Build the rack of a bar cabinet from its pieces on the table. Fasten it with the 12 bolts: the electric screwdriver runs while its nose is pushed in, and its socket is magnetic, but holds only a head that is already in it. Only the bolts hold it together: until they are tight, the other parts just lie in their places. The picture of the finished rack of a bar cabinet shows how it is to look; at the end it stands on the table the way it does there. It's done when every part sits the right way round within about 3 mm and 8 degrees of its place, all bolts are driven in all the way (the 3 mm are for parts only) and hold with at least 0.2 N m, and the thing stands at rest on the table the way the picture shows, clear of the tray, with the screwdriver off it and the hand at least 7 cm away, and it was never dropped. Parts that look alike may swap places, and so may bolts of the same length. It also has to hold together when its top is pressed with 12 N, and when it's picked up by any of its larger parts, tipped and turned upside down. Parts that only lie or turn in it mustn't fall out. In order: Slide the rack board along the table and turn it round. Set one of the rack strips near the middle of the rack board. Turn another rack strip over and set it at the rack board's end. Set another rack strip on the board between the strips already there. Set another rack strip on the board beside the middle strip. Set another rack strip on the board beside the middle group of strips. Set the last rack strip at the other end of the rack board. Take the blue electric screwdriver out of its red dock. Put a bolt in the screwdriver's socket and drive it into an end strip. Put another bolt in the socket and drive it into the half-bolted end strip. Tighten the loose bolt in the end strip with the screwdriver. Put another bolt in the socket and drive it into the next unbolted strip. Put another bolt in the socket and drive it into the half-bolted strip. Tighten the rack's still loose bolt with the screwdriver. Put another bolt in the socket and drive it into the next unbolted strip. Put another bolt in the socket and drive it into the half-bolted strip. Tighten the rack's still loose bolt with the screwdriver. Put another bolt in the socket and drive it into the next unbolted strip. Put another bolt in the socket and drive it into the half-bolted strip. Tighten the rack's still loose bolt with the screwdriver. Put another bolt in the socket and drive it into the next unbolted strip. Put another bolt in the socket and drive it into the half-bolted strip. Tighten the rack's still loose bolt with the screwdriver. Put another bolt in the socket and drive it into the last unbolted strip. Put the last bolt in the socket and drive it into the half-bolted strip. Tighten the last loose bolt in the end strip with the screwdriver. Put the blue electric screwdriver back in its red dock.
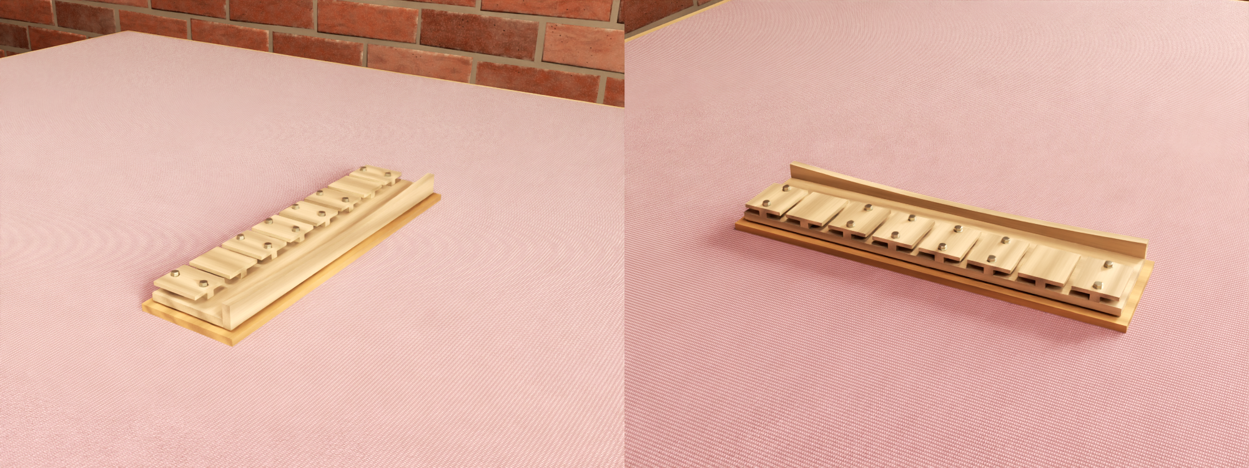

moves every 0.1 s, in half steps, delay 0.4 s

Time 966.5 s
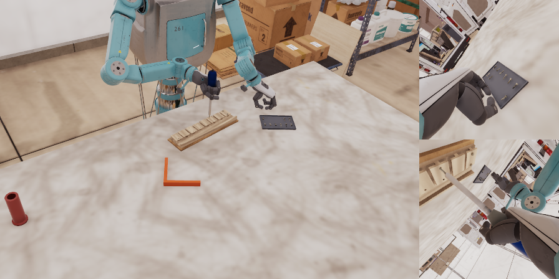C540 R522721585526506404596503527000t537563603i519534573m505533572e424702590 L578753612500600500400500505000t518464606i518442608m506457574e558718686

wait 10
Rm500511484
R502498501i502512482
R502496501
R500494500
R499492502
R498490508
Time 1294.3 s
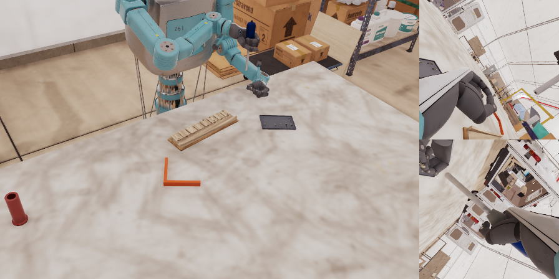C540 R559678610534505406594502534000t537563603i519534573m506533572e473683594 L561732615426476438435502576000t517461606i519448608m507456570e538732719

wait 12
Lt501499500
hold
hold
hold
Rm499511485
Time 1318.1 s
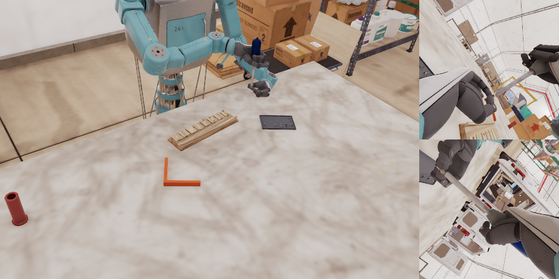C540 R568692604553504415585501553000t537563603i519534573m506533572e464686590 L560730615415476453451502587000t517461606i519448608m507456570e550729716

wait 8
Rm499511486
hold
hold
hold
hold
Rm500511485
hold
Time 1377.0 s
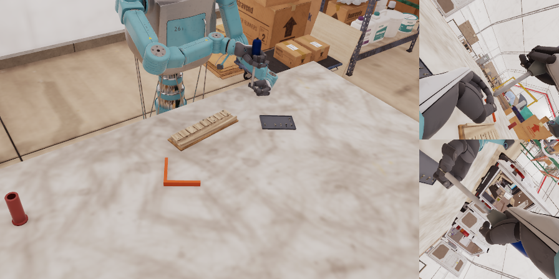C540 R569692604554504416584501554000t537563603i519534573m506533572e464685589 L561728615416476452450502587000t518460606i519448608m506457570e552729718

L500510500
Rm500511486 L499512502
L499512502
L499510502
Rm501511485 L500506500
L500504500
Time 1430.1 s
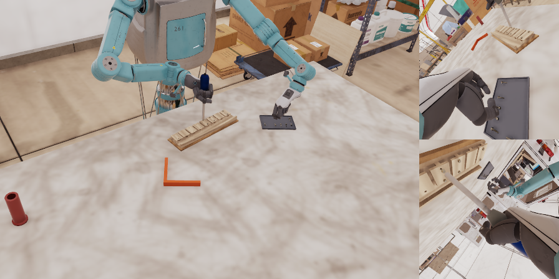C540 R515721579527504404596501527000t537563603i519534573m506533572e417695587 L594753598500600500567500574005t518468606i518439608m507456574e578690673

R500504500
R500504500e504496497
Ri503513483
R500504500
R500504500
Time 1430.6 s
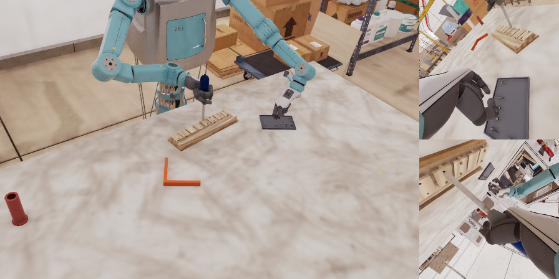C540 R514723579527504404596501527000t537563603i519534573m506533572e417696587 L594753598500600500567500574005t518468606i518439608m507456574e578690673

R500506500
R500508500
hold
hold
R499506502
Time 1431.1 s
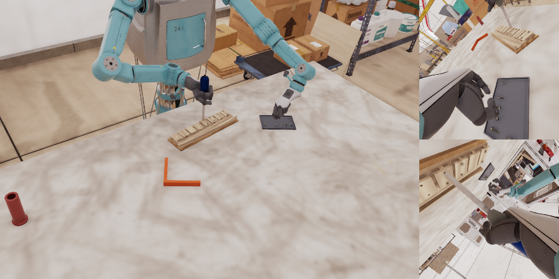C540 R515723579527504404596501527000t537563603i519534573m506533572e418696587 L594753598500600500567500574005t518468606i518439608m507456574e578690673

hold
R500506500
R500506500
hold
R499506502
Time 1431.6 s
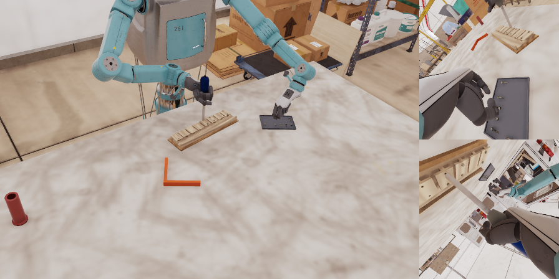C540 R515724579527505404596501527000t537563603i519534573m505533572e418696587 L594753598500600500567500574005t518468606i518439608m507456574e578690673

hold
hold
R500506500
R500508500m500511484
hold
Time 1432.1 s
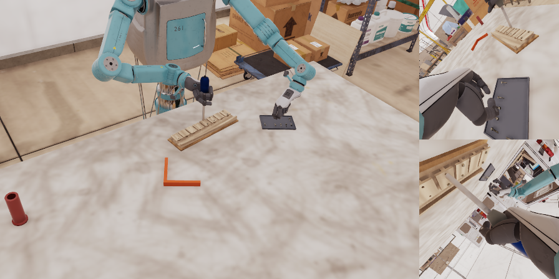C540 R515724579527505404596501527000t537563603i519534573m505533572e418696587 L594753598500600500567500574005t518468606i518439608m507456574e578690673

hold
hold
R499508502
hold
hold
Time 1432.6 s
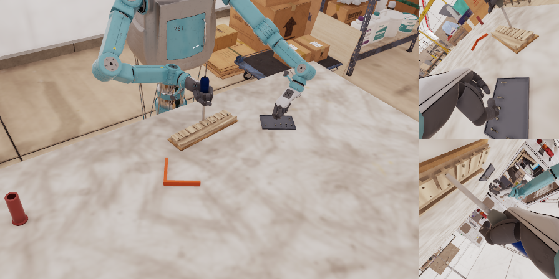C540 R515724579527505404596501527000t537563603i519534573m505533572e418696587 L594753598500600500567500574005t518468606i518439608m507456574e578690673

hold
R499508502
Rm500511485
hold
R499508502
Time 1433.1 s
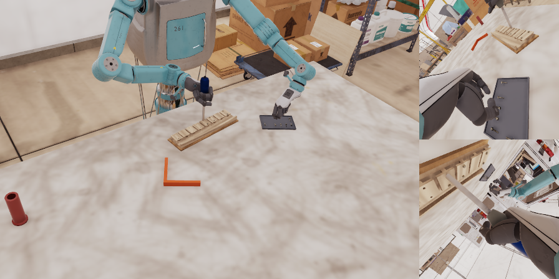C540 R515724579527505404596501527000t537563603i519534573m505533572e418696587 L594753598500600500567500574005t518468606i518439608m507456574e578690673

hold
hold
hold
Rm501511485
hold
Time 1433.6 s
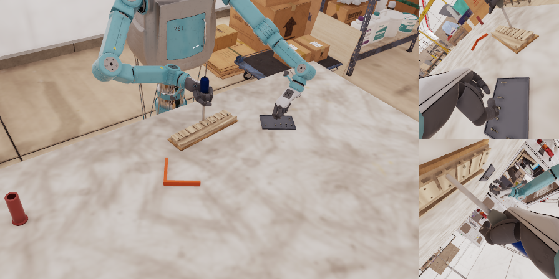C540 R515725579527505404596501527000t537563603i519534573m505533572e418696587 L594753598500600500567500574005t518468606i518439608m507456574e578690673

hold
Ri503512482
hold
hold
hold
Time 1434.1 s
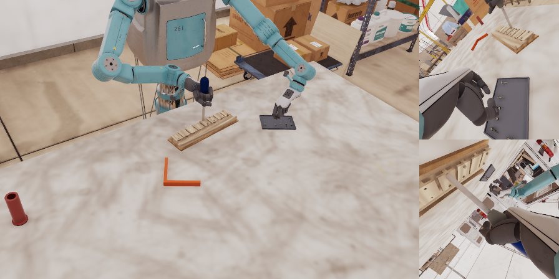C540 R515725579527505404596501527000t537563603i519534573m506533572e418696587 L594753598500600500567500574005t518468606i518439608m507456574e578690673

hold
hold
hold
hold
Ri502512482
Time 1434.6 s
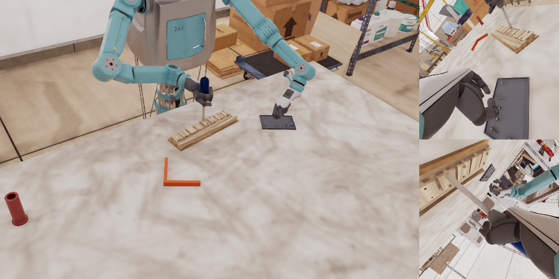C540 R515725579527505404596501527000t537563603i520534573m506533572e418696587 L594753598500600500567500574005t518468606i518439608m507456574e578690673

hold
Rm500511484
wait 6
R499506502
R499504502
R501502503
R501500503499500502500
R507500504499500506500
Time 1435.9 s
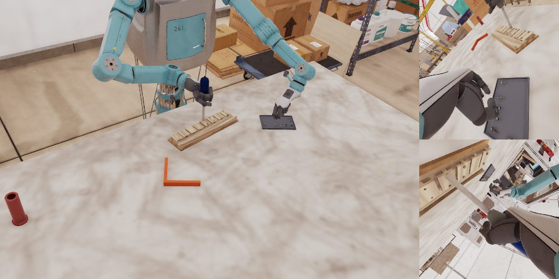C540 R515725579527505404596501527000t537563603i519534573m505533572e418696587 L594753598500600500567500574005t518468606i518439608m507456574e578690673

R510500506497500510500i503512482
R517500507495500513500
R521500507495500518500m501511485
R527502506494500524500
R530504508494500527500
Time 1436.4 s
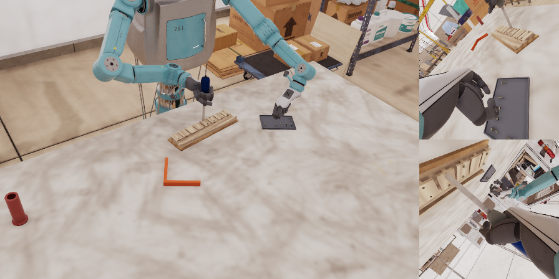C540 R516724579527505404596504527000t537563603i519534573m505533572e418696587 L594753598500600500567500574005t518468606i518439608m507456574e578690673

R531506510493502528500e554494493
R533508511493502528500
R534508509493500528500
R530510508494500527500m500511485
R526508507495500522500
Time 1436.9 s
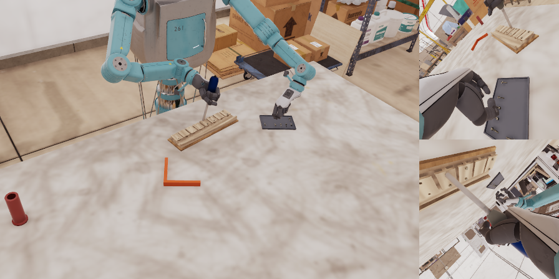C540 R522725581526505404593525526000t537563603i520534573m506533572e426696586 L594753598500600500567500574005t518468606i518439608m507456574e578690673

R522504505497500519500
R513498505499500511500
R503492502
R492488498502500492500
R484482496504500484500
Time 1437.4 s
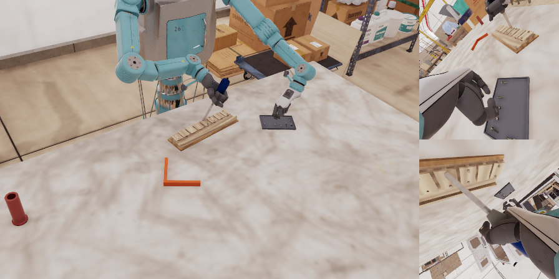C540 R530727583525504403585548524000t537563603i520534573m506533572e440694586 L594753598500600500567500574005t518468606i518439608m507456574e578690673

R475482495507500479500
R470482492510500474500
R466484491510500469500e446500498 L500500500
R462486490509500468500
R462490490509500468500
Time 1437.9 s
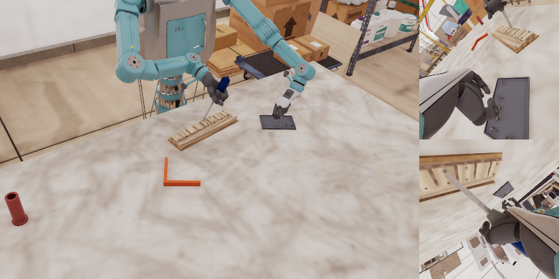C540 R529724583525504403587544524000t537563603i520534573m506533572e440694585 L594753598500600500567500574005t518468606i518439608m507456574e578690673

R464492491508500470500
R470494492507500474500
R476498494506500481500
R482498495505500487500
R489500496502500492500
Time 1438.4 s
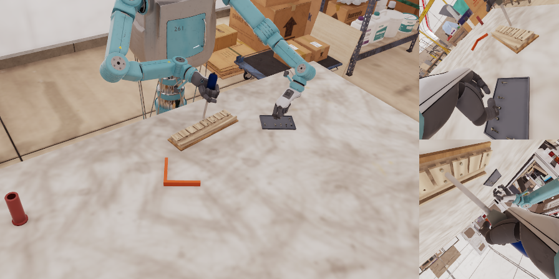C540 R519721580526505404595516526000t537563603i520534573m506533572e425695585 L594753598500600500567500574005t518468606i518439608m507456574e578690673

hold
R498500499501502498500i502513483
hold
hold
hold
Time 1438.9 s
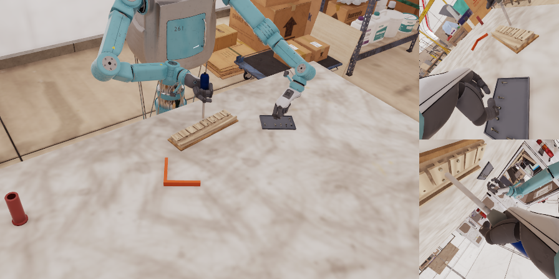C540 R514721579527504404596502527000t537563603i520534573m506533572e417695587 L594753598500600500567500574005t518468606i518439608m507456574e578690673

hold
hold
Rm499511485
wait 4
Rm500511486
hold
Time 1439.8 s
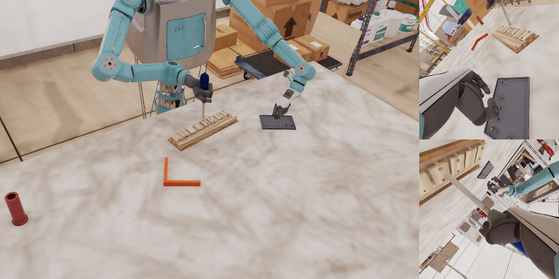C540 R514721579526504404597501526000t537563603i519534573m505533572e417696587 L594753598500600500567500574005t518468606i518439608m507456574e578690673

Rm501511486
hold
hold
hold
Rm500511485
hold
hold
hold
hold
hold
hold
hold
hold
hold
hold
hold
Ri503512483
hold
hold
hold
hold
hold
hold
hold
hold
hold
hold
hold
hold
hold
hold
hold
hold
hold
hold
hold
hold
hold
hold
hold
hold
hold
Rm500511484
Ri502513483
hold
hold
hold
hold
hold
hold
Rm500511485
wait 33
Ri503512483
hold
hold
hold
hold
hold
hold
hold
hold
hold
hold
hold
hold
hold
hold
hold
hold
hold
hold
hold
hold
hold
hold
hold
Ri502513483
hold
hold
hold
Rm501511486
hold
hold
hold
hold
Rm500511485
hold
hold
hold
hold
hold
hold
Rm500511485
hold
hold
hold
hold
hold
hold
hold
hold
hold
hold
hold
hold
hold
hold
Ri503512482
hold
hold
hold
hold
hold
Rm499511485
hold
hold
hold
hold
hold
Rm500511484
hold
hold
Ri502513483m501511485
L499504502
L497510501500502500500
L495520502500504500500
L491526500500508500500
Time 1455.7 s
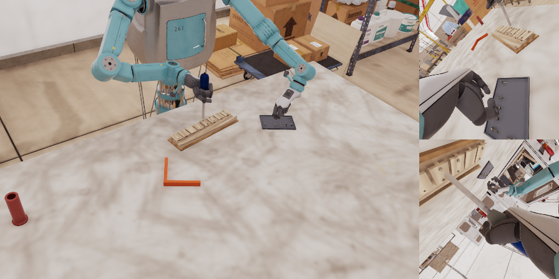C540 R514721579526504404597501526000t537563603i520534573m505533572e417696587 L594753598500600500567500574005t518468606i518439608m507456574e578690673

Rm500511485 L488532500500508500500
L490526501498506499500
L494514503e490490485
L499504502500502500500e492488489
hold
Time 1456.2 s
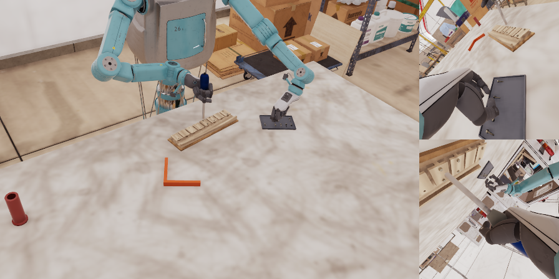C540 R514721579526504404597501526000t537563603i519534573m506533572e417696587 L592758598499600500570500571005t518468606i518439608m507456574e576689670

hold
hold
hold
hold
L498502499
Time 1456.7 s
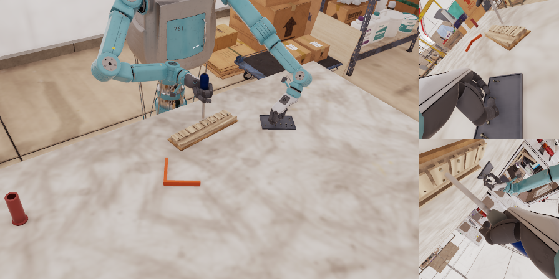C540 R514721579526504404597501526000t537563603i519534573m506533572e417696587 L591761598500600500572500570005t518468606i518439608m507456574e573687666

L497504501
hold
L499502502
hold
hold
hold
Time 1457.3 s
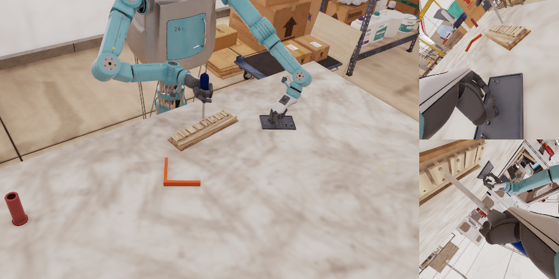C540 R514721579526504404597501526000t537563603i519534573m506533572e417696587 L591761598500600500572500570005t518468606i518439608m507456574e573687665

hold
hold
L499502502
L496508503501502498500
L498508503
L500504500500500500500
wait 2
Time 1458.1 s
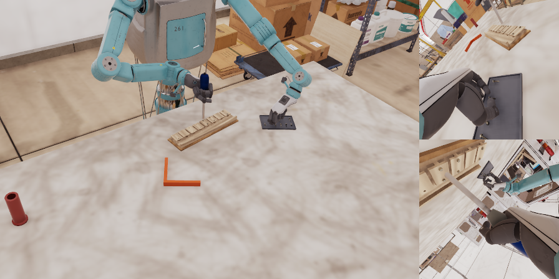C540 R514721579526504404597501526000t537563603i519534573m506533572e417696587 L591761598500600500572500570005t518468606i518439608m507456574e573687666

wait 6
Rm499511485 L499502502
L499504502
hold
hold
L500500500
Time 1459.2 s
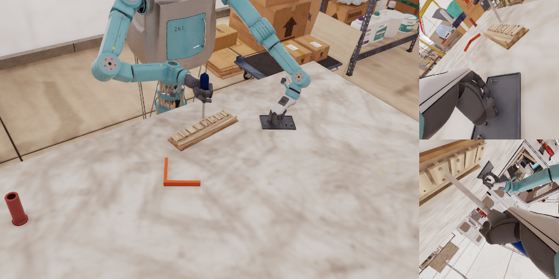C540 R514721579526504404597501526000t537563603i519534573m506533572e417696587 L591762599500600500572500569005t518468606i518439608m507456574e573687665

Rm500511486
hold
Ri503513483
Rm501511485
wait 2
L499502502
hold
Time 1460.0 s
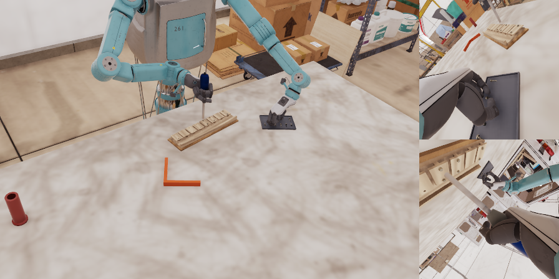C540 R514721579526504404597501526000t537563603i519534573m505533572e417696587 L590763599500600500572500569005t518468606i518439608m507456574e572687665

L500502500498500499500
Le499496497
hold
Rm500511485
hold
hold
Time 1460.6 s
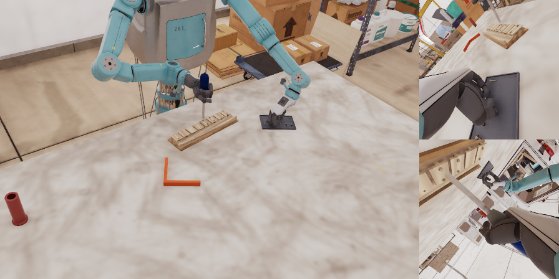C540 R514721579526504404597501526000t537563603i520534573m506533572e417696587 L590763599500600500572500569005t518468606i518439608m507456574e572688666

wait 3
L499500502e505510507
Le508512511
L499500502500502500500e505510507
hold
hold
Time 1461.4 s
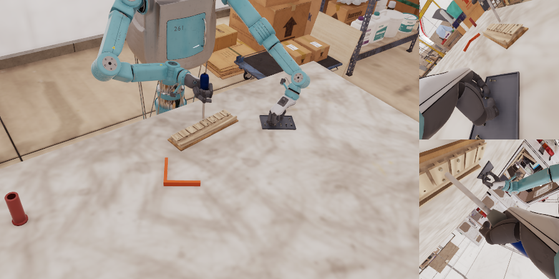C540 R514721579526504404597501526000t537563603i520534573m506533572e417696587 L590763599500600500572500569005t518468606i518439608m507456574e572687665

L499500502
hold
hold
hold
hold
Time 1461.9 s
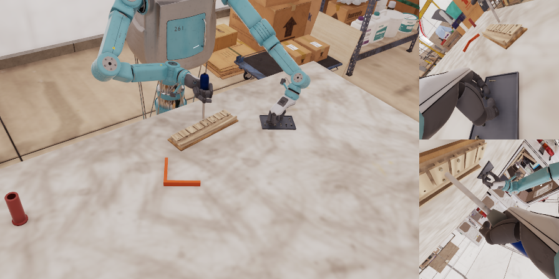C540 R514721579526504404597501526000t537563603i520534573m506533572e417696587 L590763599500600500573500569005t518468606i518439608m507456574e573689667

hold
Rm499511485
L501500498
hold
Rm500511485
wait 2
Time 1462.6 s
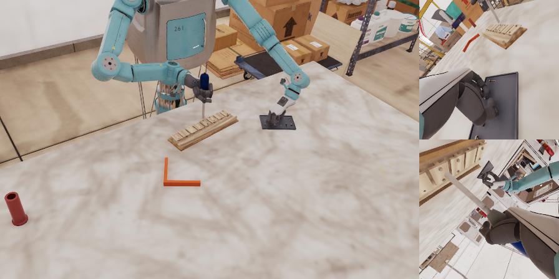C540 R514721579526504404597501526000t537563603i520534573m505533572e417696587 L590764599500600500573500569005t518468606i518439608m507456574e573689667

Ri502512482
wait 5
Rm501511485 L500502500500498500500e497492494
hold
hold
hold
hold
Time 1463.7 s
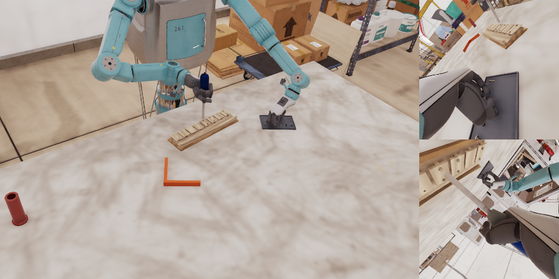C540 R514721579526504404597501526000t537563603i519534573m505533572e417696587 L590764599500600500573500569005t518468606i518439608m507456574e573688666

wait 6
Rm500511484 Le503508506
L499500502
hold
hold
hold
Ri503513483
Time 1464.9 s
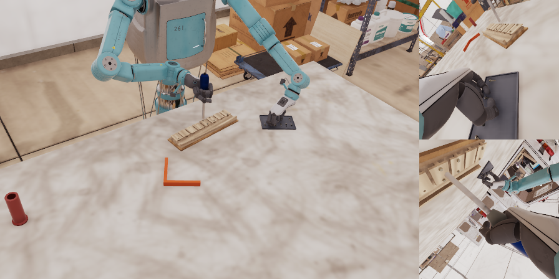C540 R514721579526504404597501526000t537563603i519534573m506533572e417696587 L590764599500600500572500569005t518468606i518439608m507456574e572688666

hold
hold
hold
Rm500511485
hold
hold
hold
Ri502513483
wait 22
Ri503513483
hold
hold
hold
hold
Rm499511486
hold
L500498500
L499496502
Rm500511485 L502492501
L502486501
L506476497499498502500
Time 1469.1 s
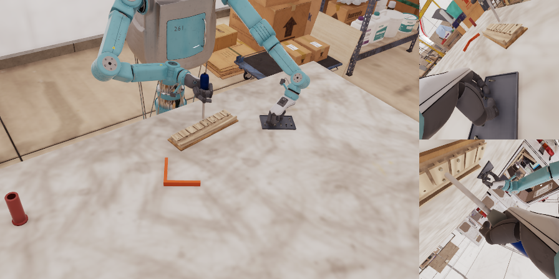C540 R514721579526504404597501526000t537563603i520534573m505533572e417696587 L590764599500600500572500569005t518468606i518439608m507456574e573689667

L511470497501494503500
L512466495500492500500
Rm501511485 L512468495500492500500
L511476497
L509482496499496502500
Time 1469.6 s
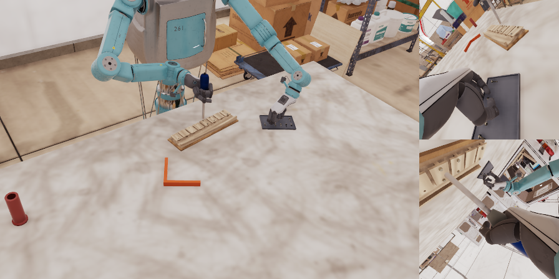C540 R514721579526504404597501526000t537563603i520534573m505533572e417696587 L591761599500600500572500570005t518468606i518439608m507456574e575691671

Ri502513483 L505490498
hold
Rm500511485 L500498500
hold
hold
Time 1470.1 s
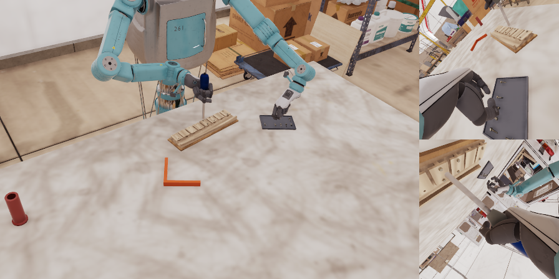C540 R514721579526504404597501526000t537563603i520534573m506533572e417696587 L594754598499600500568501574005t518468606i518439608m507456574e578690673

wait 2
R500496500 L500498500e507502504
Le514514512
Re502508488 Le518528517
Re502514485 Le520536518
R500498500e501518487 Le521536516
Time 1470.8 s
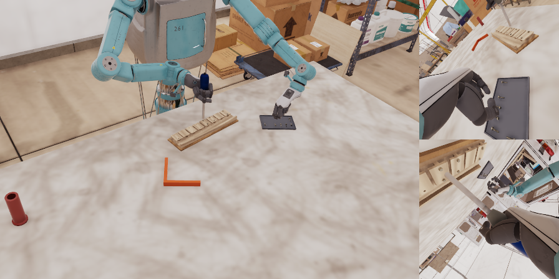C540 R514721579526504404597501526000t537563603i519534573m506533572e417696587 L594753598499600500567501574005t518468606i518439608m507456574e578690673

R500500500e500520488 L500500500e518532512
R500500500
L500500500e505510503
hold
L499502502
